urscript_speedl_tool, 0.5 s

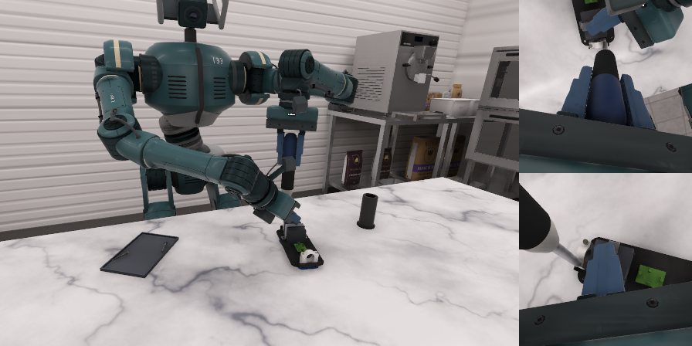R 94 313 631, 60 64 47, 62 0 -78, 0. L 76 179 664, 0 100 -1, -98 0 19, 31. Base. Camera 373, 1 31 95, 100 -4 0

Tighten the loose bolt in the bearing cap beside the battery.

speedl(in_tool([-0.007, 0.001, 0.007, 0.00, 0.00, 0.00]), a=5) # right
rq_move(255) # right
speedl(in_tool([0.000, 0.001, -0.011, 0.00, 0.00, 0.00]), a=5) # left
rq_move(254) # left
set_base([0.000, 0.000, 0.000])
